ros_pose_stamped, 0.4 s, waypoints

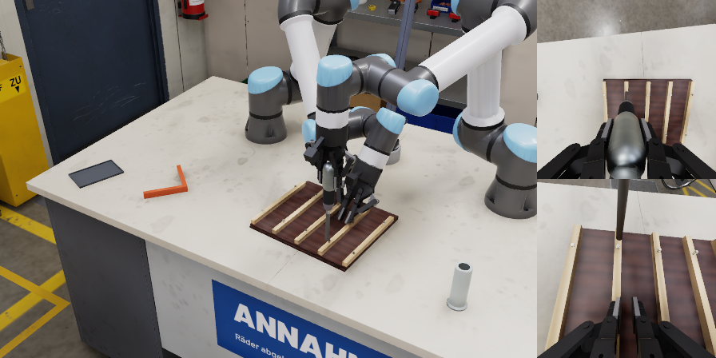R 412 66 52, 50 -17 -85, -10 -99 14, 14. L 526 67 232, 0 0 -100, -10 -99 0, 35. Camera 1658 631 1026, -71 -46 -54, -54 84 -2
right_pose: {position: {x: 0.4120, y: 0.0662, z: 0.0525}, orientation: {x: 0.961, y: -0.029, z: 0.263, w: 0.079}}
right_gripper: {position: 0.0140}
left_pose: {position: {x: 0.5256, y: 0.0666, z: 0.2322}, orientation: {x: 0.999, y: -0.050, z: -0.001, w: 0.002}}
left_gripper: {position: 0.0353}

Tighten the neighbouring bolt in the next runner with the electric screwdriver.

right_pose: {position: {x: 0.4129, y: 0.0659, z: 0.0502}, orientation: {x: 0.961, y: -0.029, z: 0.263, w: 0.080}}
right_gripper: {position: 0.0144}
left_pose: {position: {x: 0.5209, y: 0.0676, z: 0.2321}, orientation: {x: 0.999, y: -0.051, z: -0.001, w: 0.000}}
left_gripper: {position: 0.0256}
